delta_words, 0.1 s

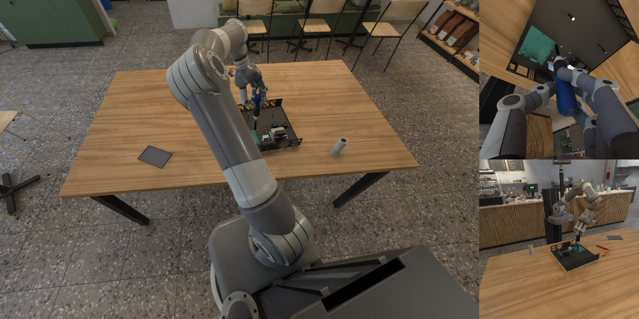R 72 566 682, 34 93 -15, 68 -13 72, 25, tips 0 -16 174, 30 5 173, 0 32 180, -30 7 174. Base. Head -22 57. Camera 781, 0 84 55, 100 0 0

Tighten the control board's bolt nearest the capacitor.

R down 1 close 15t500519491i500500500m500466488r500504502 B500500500 E500500
